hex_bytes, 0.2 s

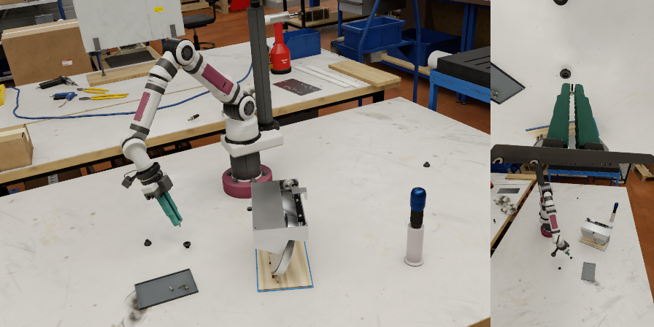R -266 733 1151, 33 94 -6, 35 -6 93, 6. Camera 818, -4 45 89, 99 10 0

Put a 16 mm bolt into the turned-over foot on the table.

7CA7C78B78796E3821FFF
